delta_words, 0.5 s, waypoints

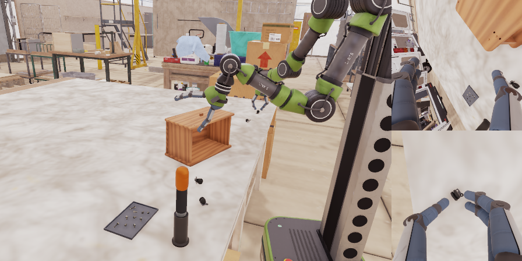R 457 524 1880, -8 100 -3, -99 -8 14, 27, tips 0 -23 146, 12 21 147, -12 22 147. L -10 318 1025, -80 59 9, 59 80 -7, 126, tips 0 75 145, 12 -74 147, -12 -74 147. Base. Camera 565, 1 35 94, 100 -4 0

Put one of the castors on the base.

R right 1 down 20 away 2 close 1t500500500i500500500m500500500 L right 0 tipaway 0i500500500m500500500 B500500500
